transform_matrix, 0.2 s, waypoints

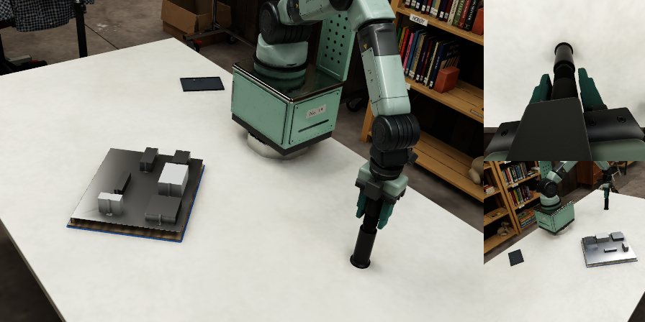R 177 499 899, 1 0 -100, 21 -98 0, 43. Camera 1040 1033 1687, -54 -62 -57, -78 62 7
matrix: 0.978 0.207 0.005 0.177 0.207 -0.978 -0.003 0.499 0.005 0.004 -1.000 0.899; gripper: 0.043

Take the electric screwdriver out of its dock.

matrix: 0.979 0.205 0.006 0.177 0.205 -0.979 -0.001 0.499 0.005 0.002 -1.000 0.899; gripper: 0.000
